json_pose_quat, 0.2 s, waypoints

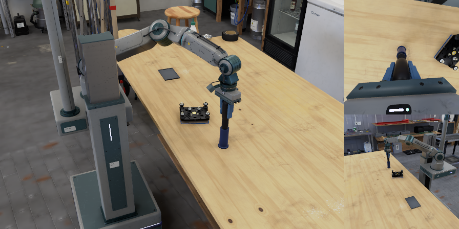R -420 -465 174, 0 0 -100, 98 22 0, 35. Base. Camera -1564 210 1006, 79 -30 -54, -36 -93 -1
{"arm": {"position": [-0.420, -0.465, 0.174], "rotation": [0.001, -0.626, -0.780, 0.000], "gripper": 0.035}, "base": [0.000, 0.000, 0.000]}

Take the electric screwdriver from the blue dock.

{"arm": {"position": [-0.420, -0.464, 0.178], "rotation": [0.001, -0.627, -0.779, 0.001], "gripper": 0.025}}
